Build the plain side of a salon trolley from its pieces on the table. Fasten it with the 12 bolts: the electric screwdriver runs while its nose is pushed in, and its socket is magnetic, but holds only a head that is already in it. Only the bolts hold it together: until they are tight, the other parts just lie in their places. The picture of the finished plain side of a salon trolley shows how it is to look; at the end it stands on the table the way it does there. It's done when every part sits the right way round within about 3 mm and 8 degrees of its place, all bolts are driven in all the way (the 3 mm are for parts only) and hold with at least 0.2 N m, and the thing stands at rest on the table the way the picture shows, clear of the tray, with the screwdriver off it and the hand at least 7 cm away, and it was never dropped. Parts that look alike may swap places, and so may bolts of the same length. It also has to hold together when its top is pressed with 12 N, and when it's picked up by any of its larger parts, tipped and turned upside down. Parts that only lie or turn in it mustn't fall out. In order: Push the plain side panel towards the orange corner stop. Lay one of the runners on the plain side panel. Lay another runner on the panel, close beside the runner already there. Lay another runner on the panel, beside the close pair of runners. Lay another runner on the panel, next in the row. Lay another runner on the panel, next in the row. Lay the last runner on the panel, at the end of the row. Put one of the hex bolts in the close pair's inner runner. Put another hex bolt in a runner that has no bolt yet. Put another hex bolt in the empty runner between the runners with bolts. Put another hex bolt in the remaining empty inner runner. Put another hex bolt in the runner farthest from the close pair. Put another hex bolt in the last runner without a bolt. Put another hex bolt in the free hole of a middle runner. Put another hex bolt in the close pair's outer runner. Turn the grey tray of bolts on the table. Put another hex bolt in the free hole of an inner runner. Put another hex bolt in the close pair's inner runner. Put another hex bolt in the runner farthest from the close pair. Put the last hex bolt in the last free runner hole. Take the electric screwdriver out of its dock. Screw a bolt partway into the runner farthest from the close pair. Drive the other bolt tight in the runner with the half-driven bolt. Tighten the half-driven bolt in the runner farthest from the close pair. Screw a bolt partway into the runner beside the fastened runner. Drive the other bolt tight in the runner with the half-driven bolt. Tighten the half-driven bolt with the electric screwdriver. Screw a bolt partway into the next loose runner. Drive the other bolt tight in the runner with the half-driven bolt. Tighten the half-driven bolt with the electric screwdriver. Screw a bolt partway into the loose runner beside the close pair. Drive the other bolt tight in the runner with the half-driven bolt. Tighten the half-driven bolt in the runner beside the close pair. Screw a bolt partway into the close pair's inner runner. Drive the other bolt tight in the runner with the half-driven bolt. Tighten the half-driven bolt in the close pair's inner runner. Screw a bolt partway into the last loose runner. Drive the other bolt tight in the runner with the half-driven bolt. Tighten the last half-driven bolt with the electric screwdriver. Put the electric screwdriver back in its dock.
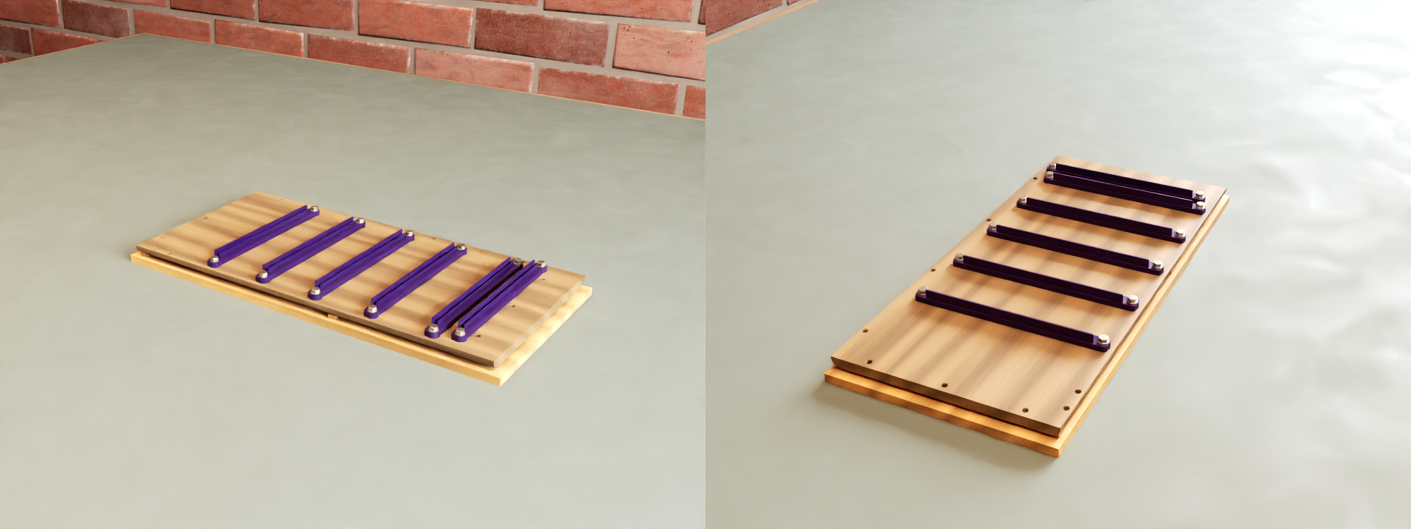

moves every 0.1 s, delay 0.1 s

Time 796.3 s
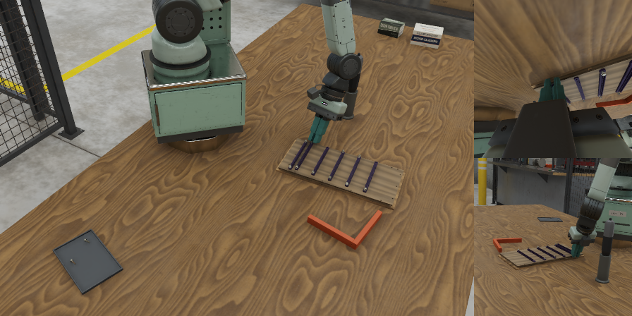C539 R555695505471591469574500432006e543567536

hold
R500500500500500500514
R500500500500500500506
hold
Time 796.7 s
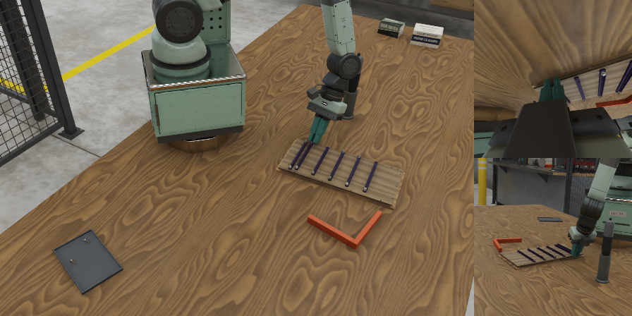C539 R555695505471591469574500432006e543566536

hold
hold
hold
hold
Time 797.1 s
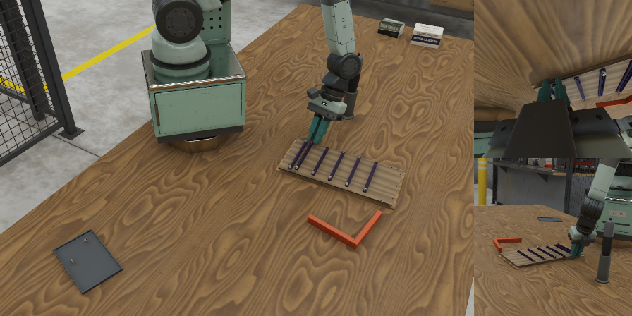C539 R555695505471591469574500432012e543566536

hold
hold
Re501498489
hold
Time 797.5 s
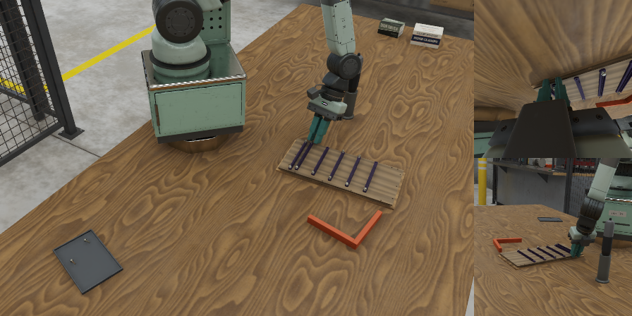C539 R555695505471591469574500432012e543566536

hold
hold
hold
hold
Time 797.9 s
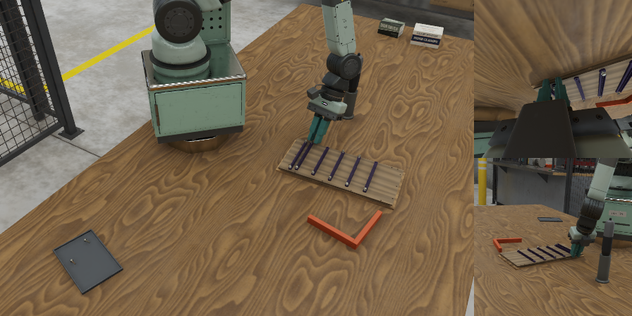C539 R555695505471591469574500432012e544566533

hold
hold
hold
hold
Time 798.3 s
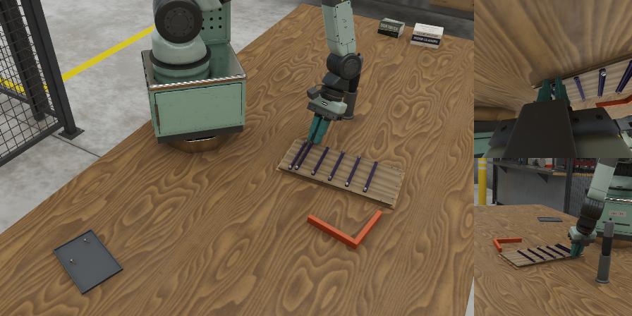C539 R555695505471591469574500432012e544566533

hold
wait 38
R500497500
R500492500
R498488492500502502500
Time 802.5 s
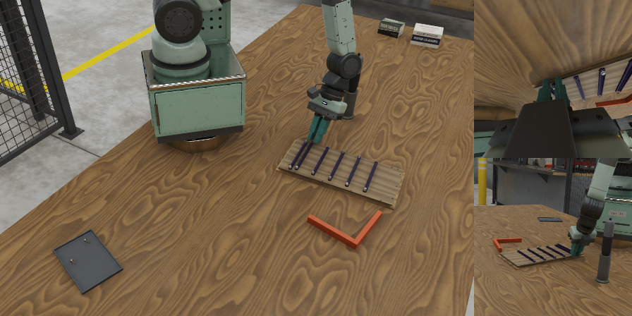C539 R555693505471591469574500432012e543565533

R496487480501506505500
R493488467502511507500
R490491458504514508500
R487493453505515508500
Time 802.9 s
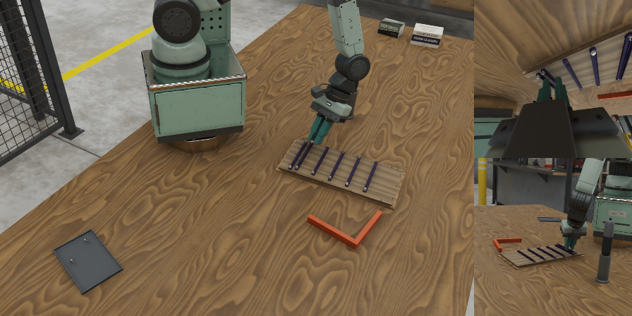C539 R553689495461589475565507425012e543563524

R484495452506515507500
R482496454507514504500
R480496455508514503500
R478497457508514501500
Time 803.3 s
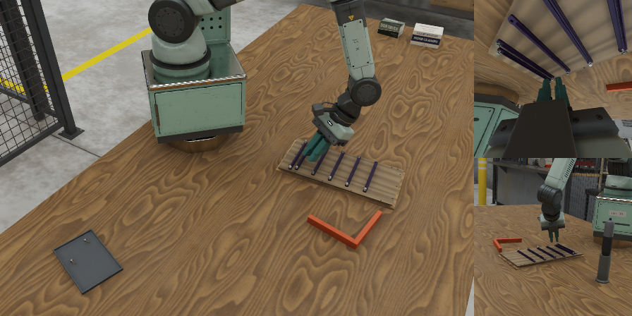C539 R546687475450587493546520413012e542564501

R475498458507513499500
R472498458507513498500
R471498460508513497500
R470498462507513495500
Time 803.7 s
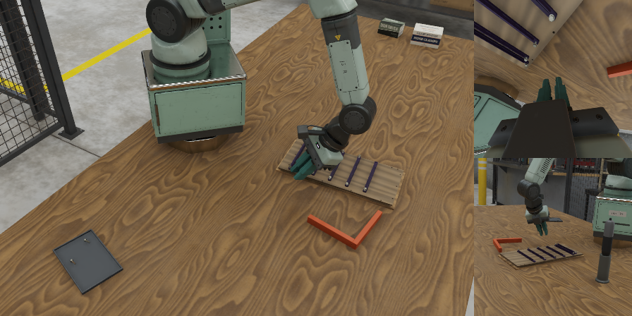C539 R534685457452587513529530409012e534564480

R468498463506513494500
R467499465506512493500
R464499466505512492500
R464499469504513491500
